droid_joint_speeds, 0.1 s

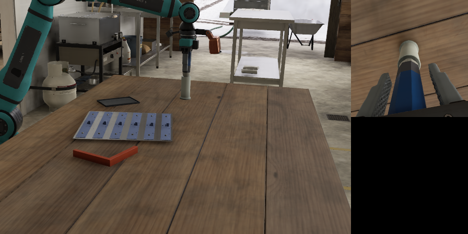R joints -1 18 84 0 77 16, 835 21 137, 0 1 -100, 26 97 1, 55. Base. Camera 712 -1942 502, 4 96 -29, 100 -3 3

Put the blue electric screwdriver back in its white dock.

[0.00, 0.00, -0.03, 0.00, 0.03, 0.00, 0.50, 0.000, 0.000, 0.00]
